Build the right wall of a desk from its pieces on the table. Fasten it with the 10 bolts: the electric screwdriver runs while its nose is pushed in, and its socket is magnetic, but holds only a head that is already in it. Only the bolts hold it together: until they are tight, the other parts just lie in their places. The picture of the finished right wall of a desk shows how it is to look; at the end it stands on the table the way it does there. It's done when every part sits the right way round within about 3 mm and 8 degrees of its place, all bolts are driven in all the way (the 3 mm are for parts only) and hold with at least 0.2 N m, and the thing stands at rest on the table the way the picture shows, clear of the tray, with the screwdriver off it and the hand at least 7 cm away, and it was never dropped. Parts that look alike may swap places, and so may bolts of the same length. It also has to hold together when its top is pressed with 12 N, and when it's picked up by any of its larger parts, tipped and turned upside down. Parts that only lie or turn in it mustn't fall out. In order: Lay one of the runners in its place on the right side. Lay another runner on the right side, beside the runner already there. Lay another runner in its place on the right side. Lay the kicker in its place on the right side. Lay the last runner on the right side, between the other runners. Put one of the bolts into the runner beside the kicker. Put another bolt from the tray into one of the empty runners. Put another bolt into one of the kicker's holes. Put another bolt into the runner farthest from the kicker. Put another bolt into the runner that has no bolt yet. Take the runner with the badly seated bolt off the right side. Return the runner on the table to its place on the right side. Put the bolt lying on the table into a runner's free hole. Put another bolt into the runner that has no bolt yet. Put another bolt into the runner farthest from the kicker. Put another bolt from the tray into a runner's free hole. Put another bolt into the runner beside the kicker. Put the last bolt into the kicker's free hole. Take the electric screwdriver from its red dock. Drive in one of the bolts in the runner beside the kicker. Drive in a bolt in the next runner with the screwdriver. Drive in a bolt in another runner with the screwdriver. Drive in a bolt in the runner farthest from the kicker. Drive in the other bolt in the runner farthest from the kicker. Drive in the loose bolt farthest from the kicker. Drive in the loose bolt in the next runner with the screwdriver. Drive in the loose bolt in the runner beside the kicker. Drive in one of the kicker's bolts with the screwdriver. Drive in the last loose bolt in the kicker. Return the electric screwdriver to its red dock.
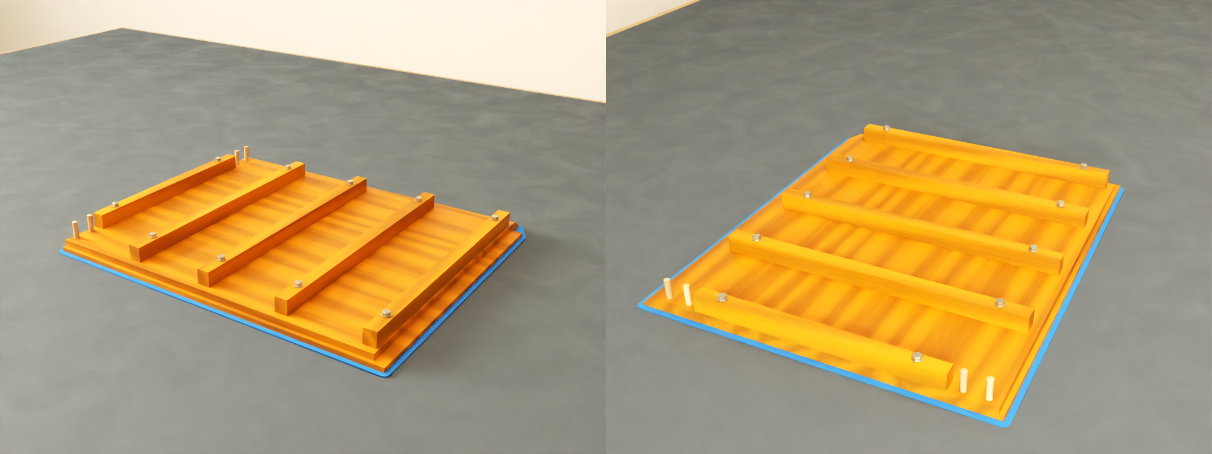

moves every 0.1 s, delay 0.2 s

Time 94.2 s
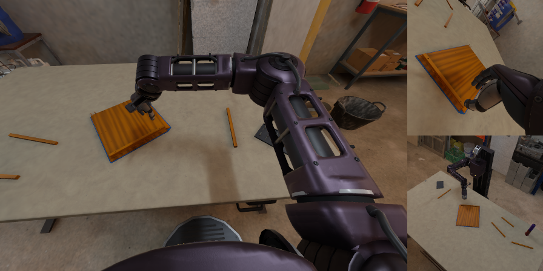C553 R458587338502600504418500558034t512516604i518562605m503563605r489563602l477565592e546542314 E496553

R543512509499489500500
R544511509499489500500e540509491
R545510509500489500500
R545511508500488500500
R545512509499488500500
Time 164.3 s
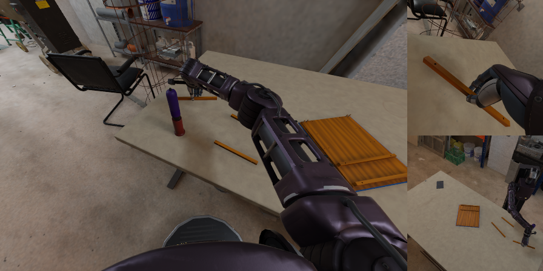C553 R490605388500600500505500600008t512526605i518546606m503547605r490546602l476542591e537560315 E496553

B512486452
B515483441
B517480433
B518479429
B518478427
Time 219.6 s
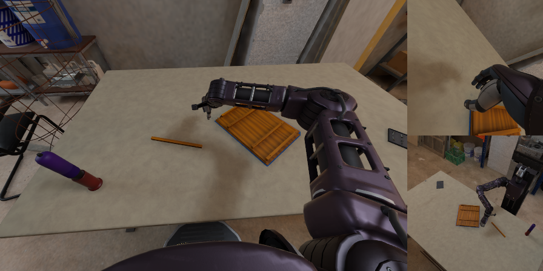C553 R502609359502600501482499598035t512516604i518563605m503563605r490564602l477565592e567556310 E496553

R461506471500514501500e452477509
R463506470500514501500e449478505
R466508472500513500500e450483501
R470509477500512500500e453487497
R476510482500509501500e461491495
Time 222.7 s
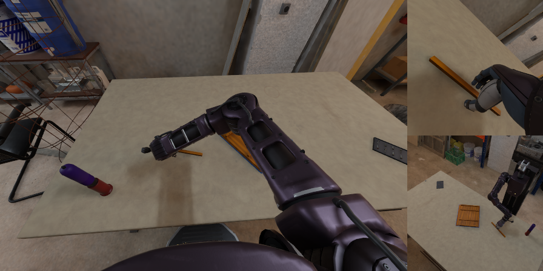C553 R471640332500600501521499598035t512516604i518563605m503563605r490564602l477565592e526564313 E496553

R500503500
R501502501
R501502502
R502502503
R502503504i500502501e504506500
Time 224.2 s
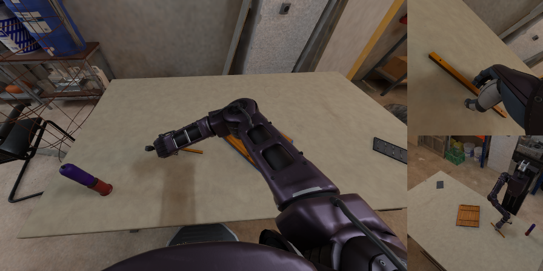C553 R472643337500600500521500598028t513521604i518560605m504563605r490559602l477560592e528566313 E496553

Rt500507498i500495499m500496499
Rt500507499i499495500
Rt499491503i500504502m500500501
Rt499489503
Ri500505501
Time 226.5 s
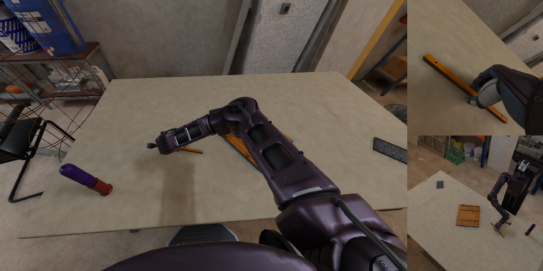C553 R473643340500600501521499598016t512526605i517553606m504554605r490554602l477556592e528566313 E496553

Rt500505500i500493500m500495500r500494500l500495500
Rt500500499i500498500m500495500r500498499l500495500
R499498499i500499499m500497500r500499499l500495500
R499495499t501507498i500495498m500500499r500498499l500494500
R500490499r500499500l500495500e500490502
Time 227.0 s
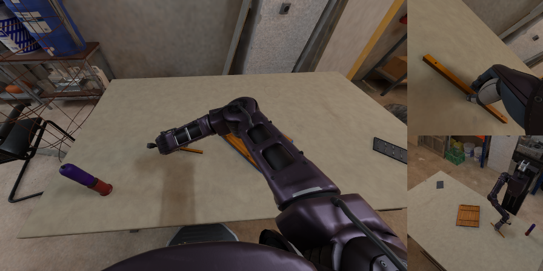C553 R473643340500600501521499598009t512527605i518547607m504548606r490547603l477548592e528566313 E496553

R500484498
R500480497m500499500e500479502
R500479498
R499482499e500483501
R499487499t500506498
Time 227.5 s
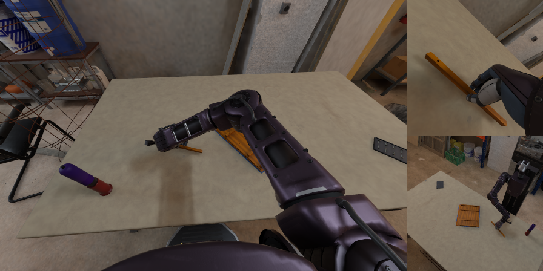C553 R473636339500600501521499598008t513528605i518548606m503548605r490547602l477542592e528559314 E496553

R499492499499500500500
hold
hold
R500499500r500498499
hold
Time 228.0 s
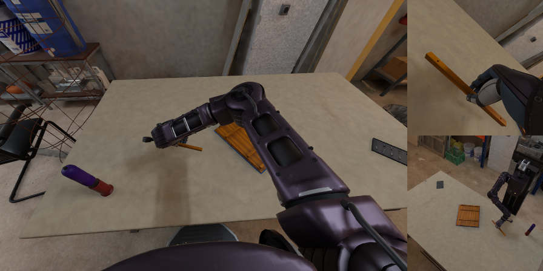C553 R473633339500600500521500598008t513528605i518548606m503548605r490547602l477542592e528557314 E496553

hold
Rr500499500
hold
hold
Rr500498499
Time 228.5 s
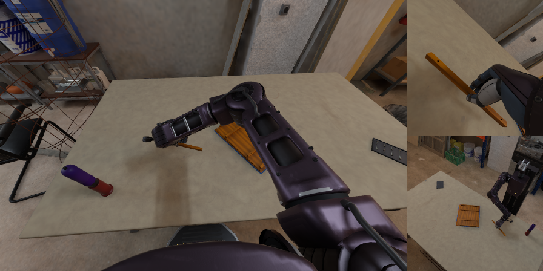C553 R473632339500600500521500598008t513528605i518547606m503548605r489547602l477542592e529557314 E496553

Rm500499499
Rt499506499
hold
hold
hold
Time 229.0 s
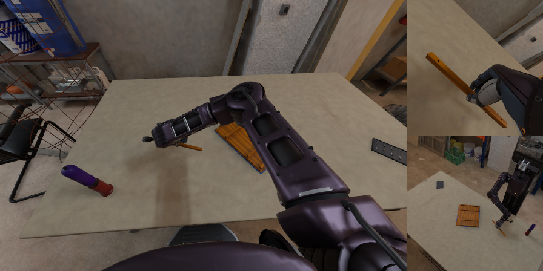C553 R473632339500600500521500598008t513527605i518547606m503548605r489546602l477542592e529557314 E496553

Rt500507498
hold
hold
hold
hold
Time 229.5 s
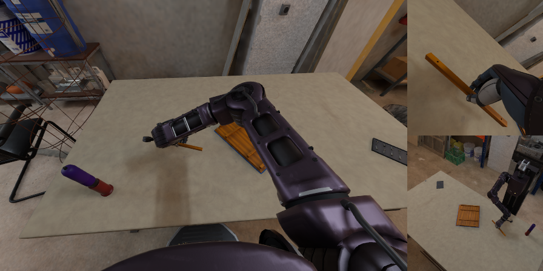C553 R473632339500600500521500598008t512527605i518547606m503548605r489546602l477542592e529557314 E496553

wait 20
R502499500
R506497501501499500500e505493501
R512494503500496500500
R520491504500494500500
R529488506500492500500e532482503
R537484509500490500500
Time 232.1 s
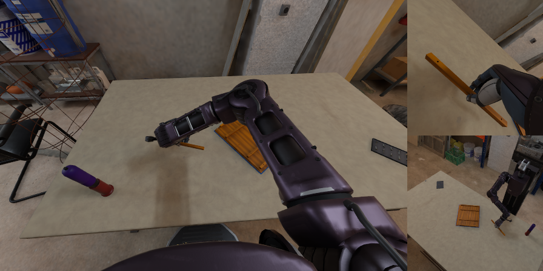C553 R477632341500600500517500599008t512527605i518547606m503548605r489546602l477542592e534554315 E496553

R542483510500489500500
R544484511500489500500
R544484512500490500500e548482490
R543486513500490500500
R542486512500490500500e549496483
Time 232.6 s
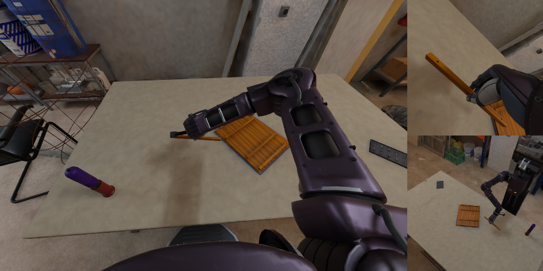C553 R498626346500600500498500600008t512527605i518547606m503548605r489546602l477542592e559546313 E496553

R542485512500490500500e550501480
R540487510500491500500
R535489508500492500500e534499481
R526491506500494499500e526503484
R518493505500496499500
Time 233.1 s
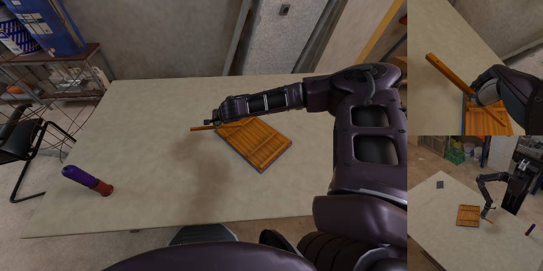C553 R520616352499600500480499598008t512528605i518547606m503548605r489546602l477542592e582542302 E496553

R510495503500498500500
R503498501500499500500
hold
hold
R499499499
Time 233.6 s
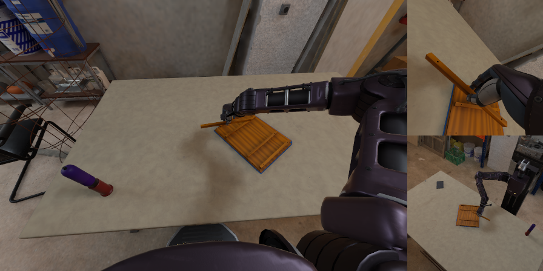C553 R527613354499600500475500597008t512528605i518547606m503548605r489546602l477542592e587541299 E496553

Rr501499500
R499502499
R499509499e501510499
R499518499
R500524500e501525499
R499527500e501530498
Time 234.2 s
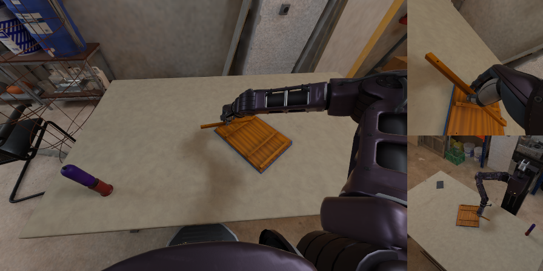C553 R527614354500600500475500597008t512528605i518547606m503548605r490546602l477542592e587543299 E496553

R499529499e501531498
R499525499m500501500e500527498
R499520499
R499513499e500514498
R499506499m500499500
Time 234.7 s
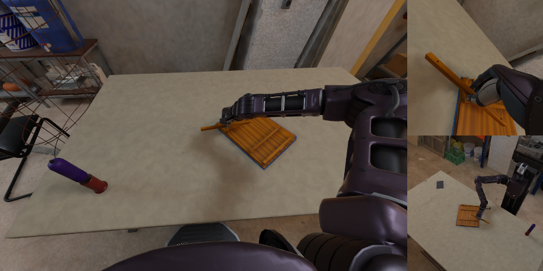C553 R527618354500600500475500597008t512528605i518547606m503548605r490547602l477542592e587547300 E496553

hold
hold
hold
hold
hold
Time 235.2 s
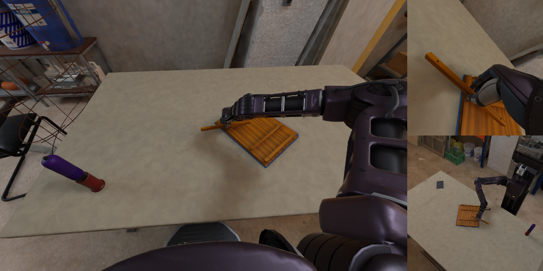C553 R527618354500600500475500597008t512528605i518547606m503548605r490547602l477542592e587546300 E496553

R500499499
R505499500500498500500
R512499502500496500500
R522500504500492500500
R531500505500489500500
R540499505500486500500e523502480
R545499505500484500500e524508477
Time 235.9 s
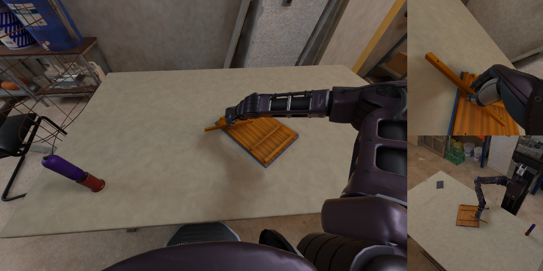C553 R535619356500600500466500594008t512528605i518547606m503548605r490547602l477542592e593546295 E496553

R547502506501483500500
R543505506501484500500
R534506505501486500500
R525509503500489499500
R515508502500494499500
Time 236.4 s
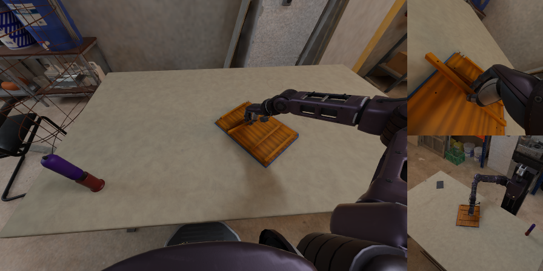C553 R558620359499600500441499581008t512528605i518547606m503548605r490547602l477542592e601551286 E496553

R506506501
R501503500
hold
R499499499500499500500t501507499
hold
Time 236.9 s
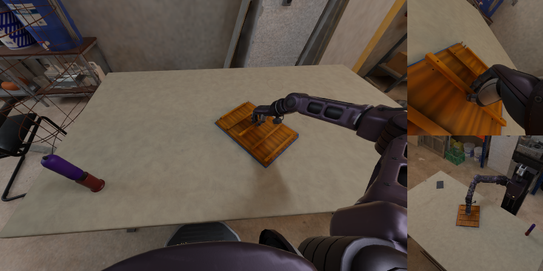C553 R564623360499600500435499576008t512528605i518547606m503548605r490547602l477542592e602554285 E496553

hold
hold
hold
hold
hold
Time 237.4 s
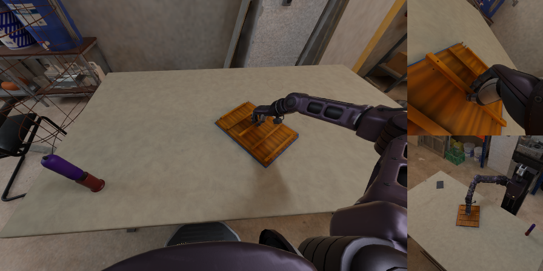C553 R564623360499600500435499576008t513528606i518547606m503548605r490546602l477542592e602554285 E496553

hold
Rt500507498
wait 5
R499500499i500495498
R499503499501500499500
R499505498502499498500
R499505498
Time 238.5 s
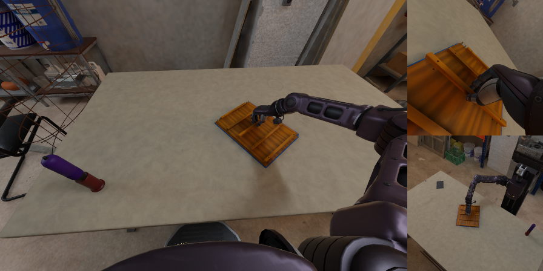C553 R564624360500600501435499576008t513528605i518547606m503548605r490546602l477542592e602554286 E496553

R500504499
hold
R499501499
hold
hold
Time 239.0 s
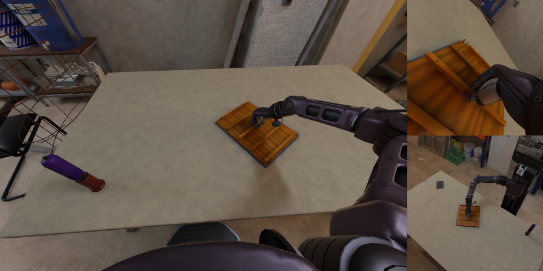C553 R564626360501600502434499575008t513528605i518547606m503548605r490546602l477542592e602555286 E496553

hold
hold
Re503514495
hold
hold
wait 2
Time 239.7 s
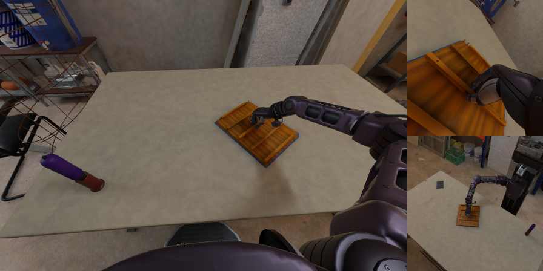C553 R564625360501600502434499575008t513528605i518547606m503548605r490546602l477542592e602558284 E496553

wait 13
R499499499501500499500
R499499499501501498500
hold
R499499499
hold
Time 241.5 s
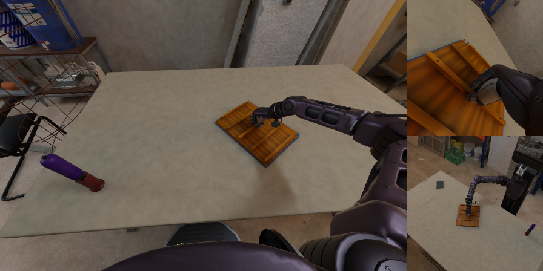C553 R564625359503600502435500576008t513528605i518547606m503548605r490546602l477542592e602557284 E496553

hold
hold
hold
hold
Re502510496
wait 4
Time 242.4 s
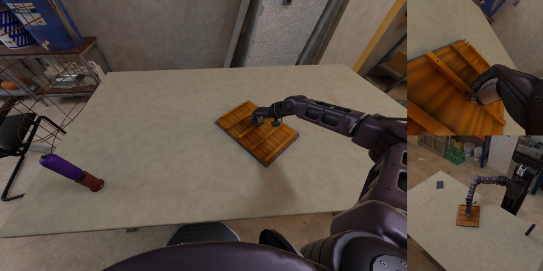C553 R564625359503600503435500576008t513528605i518547606m503548605r490546602l477542592e603559283 E496553

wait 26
R499500499
R499501499
R499502500
R499502500
R499502499
hold
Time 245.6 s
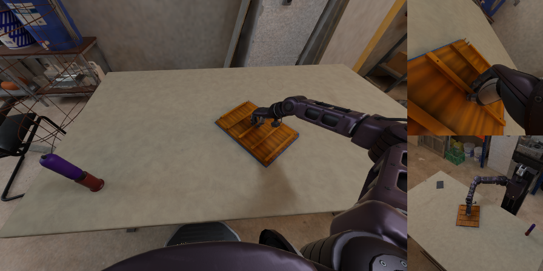C553 R564626360503600503435500576008t513528605i518547606m503548605r490546602l477542592e603560284 E496553

hold
hold
Re501509497
hold
hold
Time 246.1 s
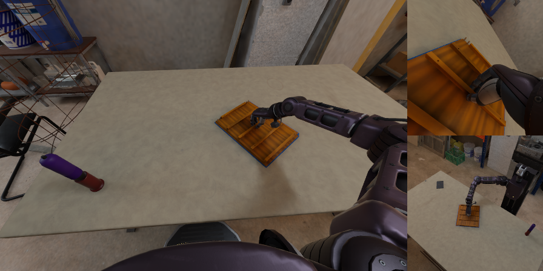C553 R564626360503600503435500576007t513528605i518547606m503548605r490546602l477542592e603561283 E496553

hold
hold
hold
hold
hold
hold
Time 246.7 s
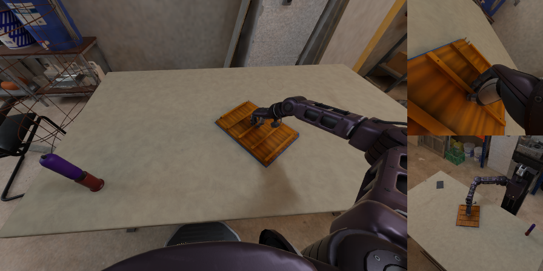C553 R564626359503600503435500576007t513528605i518547606m503548605r490547602l477542592e603562283 E496553

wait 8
Rt500503499i499497499r500499500
Rt500499500i500499500r500499500
Rt500498500i500502500m500502500r500502500l500502500
Rt500498500i500503500m500503500r500503500l500503500
hold
Ri500503500m500501500r500503500l500504500
R499498500t500495499i500507499m500505500r500508500l500511500
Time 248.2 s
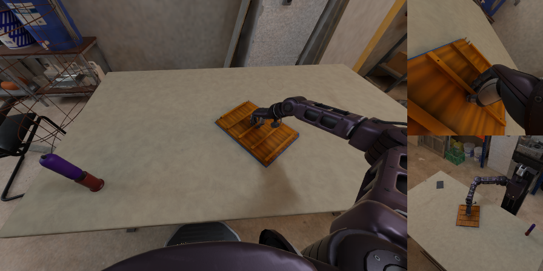C553 R564626359503600502435500576013t512525605i518550606m503551605r490549603l477545592e603562283 E496553

R500498500t500496499m500505500
R500495500t500495499i500506499m500507500r500507500l499510500
R499491499t500498500m500504500l500507500
R499486500t500498500i500502500m500503500r500503499l500505500
R498482500
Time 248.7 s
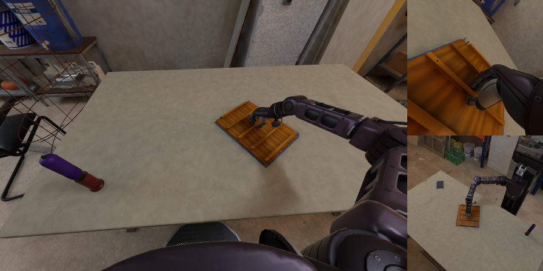C553 R564624359503600502435500576024t512521604i518557605m503557605r490558603l476558592e603561283 E496553

R498482500i499501500m500501500l501502500
R499485500m500501500
R499490500l500501500
hold
hold
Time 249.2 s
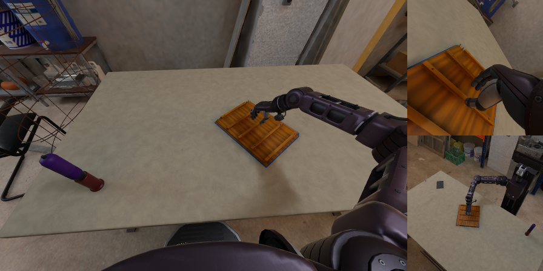C553 R564616360503600503435500576027t512520604i517559605m503559605r490560602l477561592e604559282 E496553

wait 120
E490496
E466486
E433473
E401461
E378452
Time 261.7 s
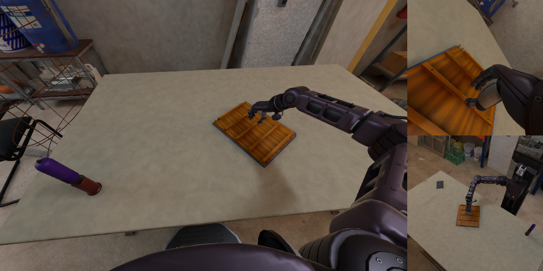C551 R554617364502600503429500571027t512520604i517559605m503559605r490560602l477561592e600559289 E491551

E370449
E378452
E401461
R500499499 E436474
hold
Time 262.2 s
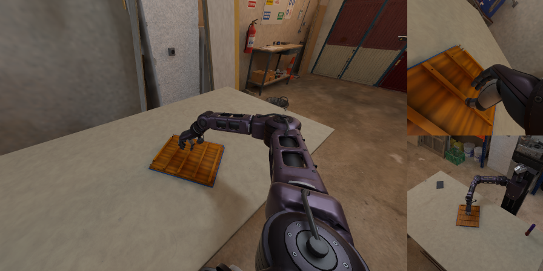C537 R464622366500600504401500515027t512520604i517559605m503559605r490560602l477561592e545565333 E455537

hold
hold
hold
hold
hold
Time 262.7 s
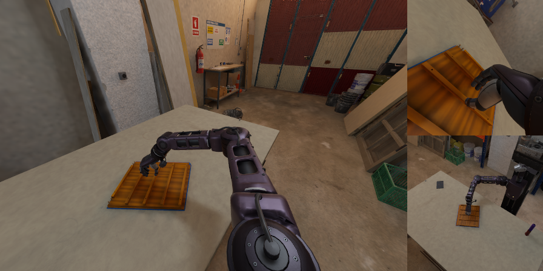C533 R442624358500600504400500498027t512520604i517559605m503559605r490560602l477561592e527566339 E446533

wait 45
Ri500501501
Rt500494501i500507502m500494497r500497499
Rt500484502i498518502m501485485r500486491l502491498
Rt500475500i496525499m501478468r501474474l504478487
Rt501476498i496522497m501483466r502477460l506471469
Rm501493474r501489468l504481462
Rt500492498m501498489r500499482l502493474
Rm501500495r500500495l500501488
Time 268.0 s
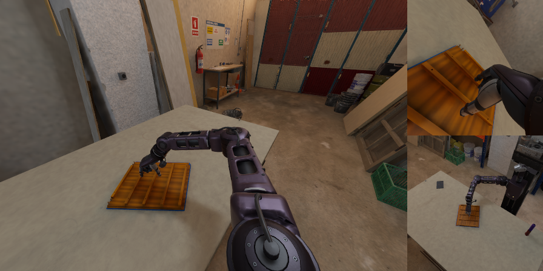C533 R442624358500600504400500498054t513495605i514586605m504536572r491533569l482534571e527566339 E446533

Rm500500497r500500498l500501497
Ri500501500m500501498r501500498l500501497
B500498500
Rr500500498l500500499 B499494500
Rr500500498 B498489500
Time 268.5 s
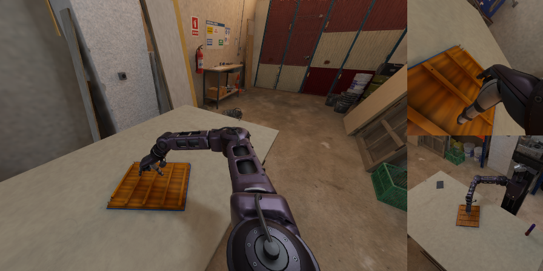C533 R442624358500600504400500498061t513489603i513588604m505537563r492533558l482533550e527566339 E446533

B497483500
B497477500
B496472500
B495467499
B494462499
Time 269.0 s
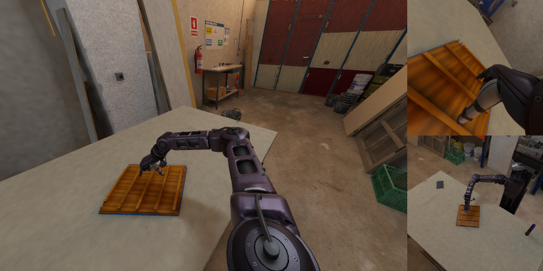C533 R442624358500600504400500498061t513489603i513588604m505537563r492533556l482533550e528566339 E446533

B494458500
B493454500
B493450500
B492447499
B492444499
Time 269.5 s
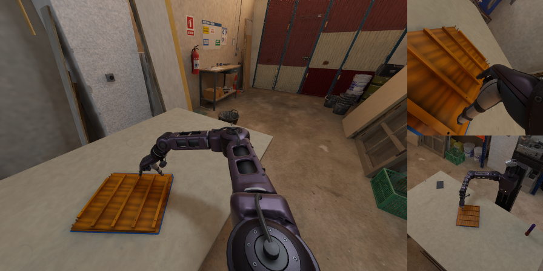C533 R442624358500600504400500498061t513489603i513588604m505537563r492533556l482533550e525566337 E446533

B491441500
B491438500
B490437499
B490436499
B490435500
